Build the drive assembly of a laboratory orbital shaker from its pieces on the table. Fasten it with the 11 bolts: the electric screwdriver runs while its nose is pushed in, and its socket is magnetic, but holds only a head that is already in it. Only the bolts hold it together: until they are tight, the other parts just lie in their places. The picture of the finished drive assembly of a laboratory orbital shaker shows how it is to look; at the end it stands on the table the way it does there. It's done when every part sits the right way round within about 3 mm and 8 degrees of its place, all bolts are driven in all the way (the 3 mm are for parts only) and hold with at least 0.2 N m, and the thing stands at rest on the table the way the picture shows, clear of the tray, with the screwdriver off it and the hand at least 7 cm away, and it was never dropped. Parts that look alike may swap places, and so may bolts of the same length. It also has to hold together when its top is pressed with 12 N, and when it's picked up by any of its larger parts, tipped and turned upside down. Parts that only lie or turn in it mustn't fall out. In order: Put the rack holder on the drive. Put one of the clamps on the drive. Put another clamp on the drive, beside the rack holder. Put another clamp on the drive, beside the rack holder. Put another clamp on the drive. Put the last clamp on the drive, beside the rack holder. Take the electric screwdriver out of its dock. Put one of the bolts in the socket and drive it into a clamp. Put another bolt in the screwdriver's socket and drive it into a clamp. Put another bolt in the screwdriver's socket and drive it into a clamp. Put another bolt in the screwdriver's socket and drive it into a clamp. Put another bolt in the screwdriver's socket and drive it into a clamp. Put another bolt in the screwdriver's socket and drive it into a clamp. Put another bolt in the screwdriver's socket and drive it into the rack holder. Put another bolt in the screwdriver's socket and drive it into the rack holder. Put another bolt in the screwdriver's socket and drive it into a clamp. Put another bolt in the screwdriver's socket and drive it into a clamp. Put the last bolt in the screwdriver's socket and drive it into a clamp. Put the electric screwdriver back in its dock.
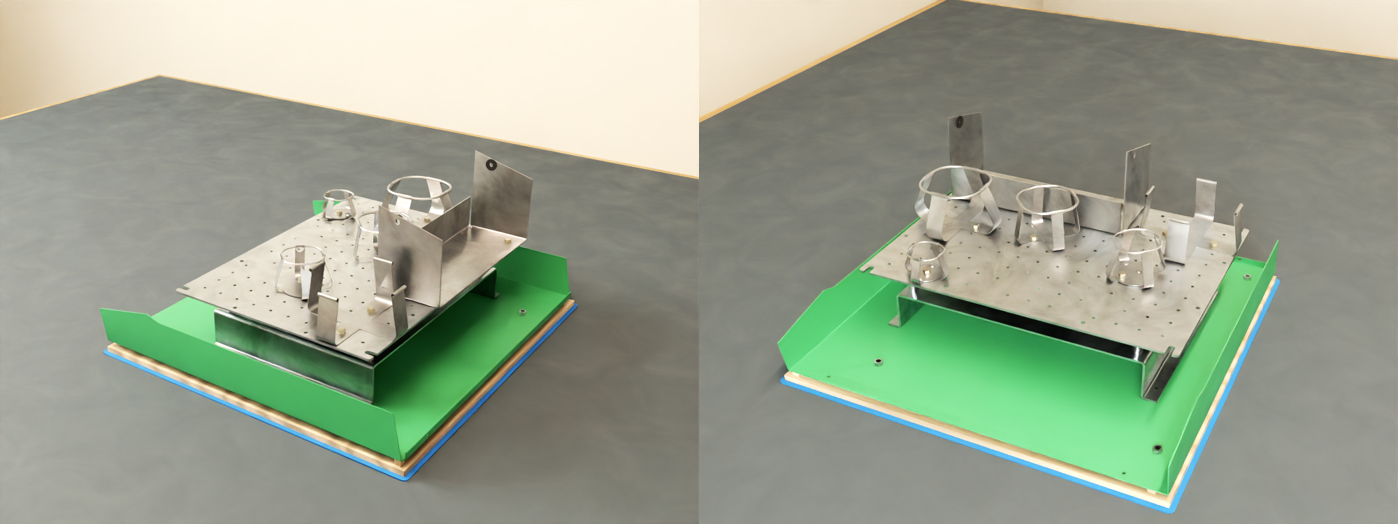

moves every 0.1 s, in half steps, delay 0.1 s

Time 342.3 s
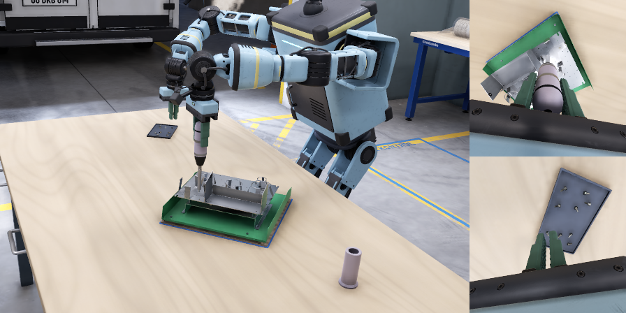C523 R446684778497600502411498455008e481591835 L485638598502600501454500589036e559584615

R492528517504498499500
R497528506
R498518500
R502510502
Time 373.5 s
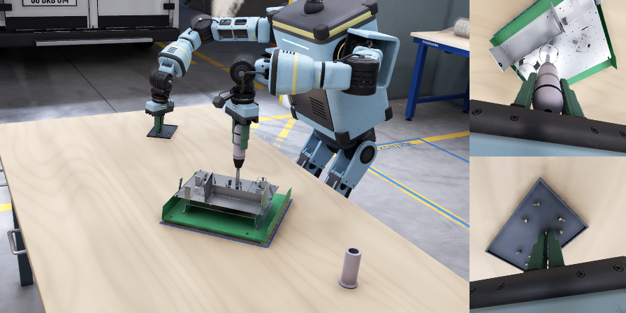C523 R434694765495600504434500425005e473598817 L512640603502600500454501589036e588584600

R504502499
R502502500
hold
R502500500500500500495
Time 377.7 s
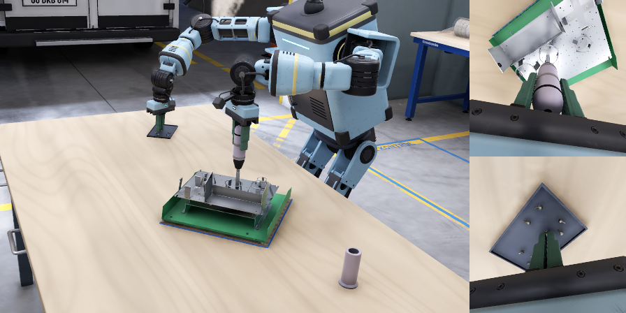C523 R436692764495600503433499426002e474596818 L513641603501600500454500589036e589585600

R530482450486514500500 L500514498
R540482434482518498500
R546478419478522499500
R554476408475526497500
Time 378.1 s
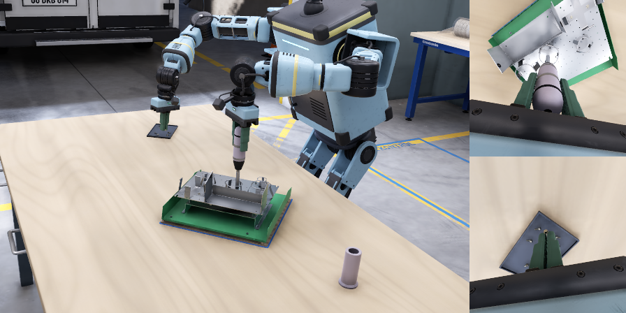C523 R443687752495600492425491435002e473595817 L512642603501600500454500589036e588585600

R556474404473526497500e496496482
R556474404473526497500 L502512500
R554478408473526495500
R555480410473524493500
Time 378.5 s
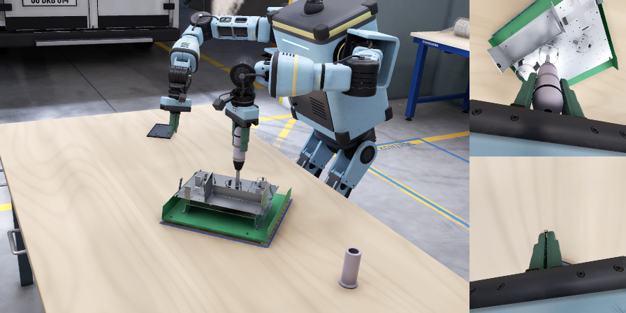C523 R455682732493596474414481453002e472595813 L512642603501600500454500589036e589585600

R553474410473524492500e494508473
R552470406473524492500
R550468405472524490500
R554470404472524488500
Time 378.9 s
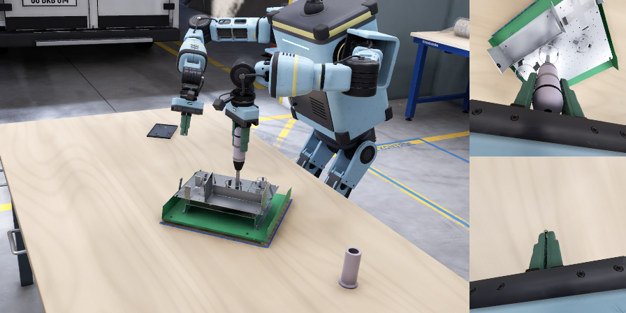C523 R466676712492590457406479474002e471598806 L513642603501600500454500589036e589585600

R554470404472524488500e496528454
R554470408474522487500
R555468412474522485500
R553468414472520486500
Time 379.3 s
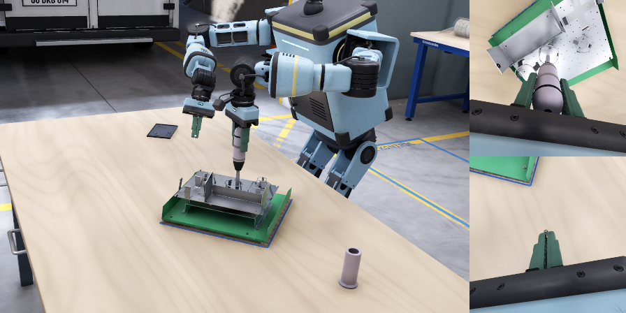C523 R478670692491580441401485494002e470606796 L513642603501600500454501589036e589586600

R550476419474518485500e512548454
R541484428478516487500
R530488440483514490500
R521494459487510494500
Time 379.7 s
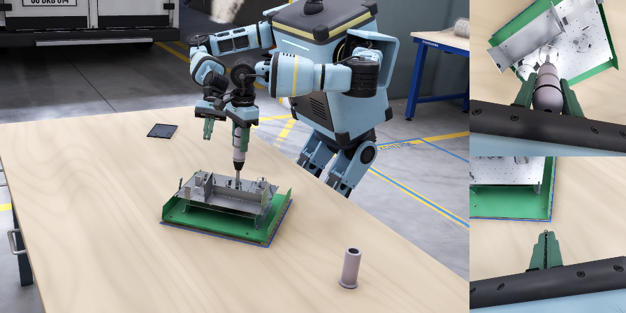C523 R488665675491570429400496509002e473615786 L513642603501600500454500589036e589585600

R513494474492506497500
R505498489496502499500
hold
hold
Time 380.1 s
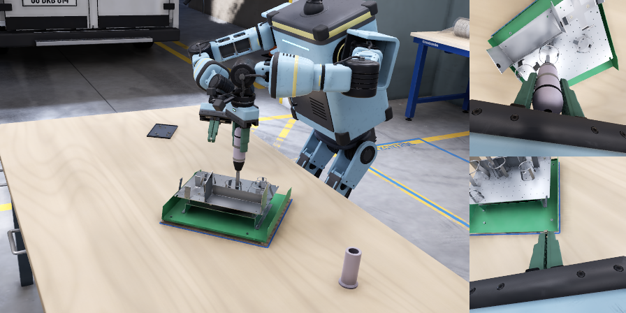C523 R490664670490566426401499513002e474619785 L513642603501600500453500588036e589585600

hold
hold
hold
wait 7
L502502498
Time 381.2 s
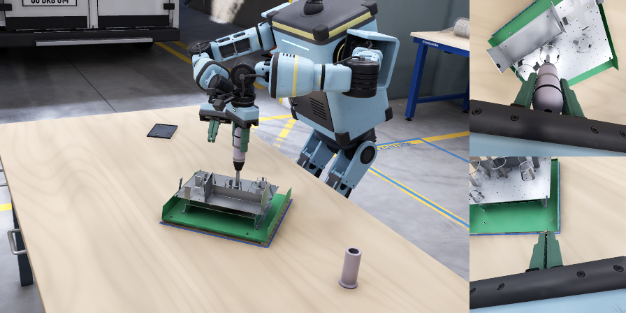C523 R490664670490566426401498513002e474618785 L513642603501600500454500589036e589585600

L502494498
L502484500
L502472500
L501450504e496476503
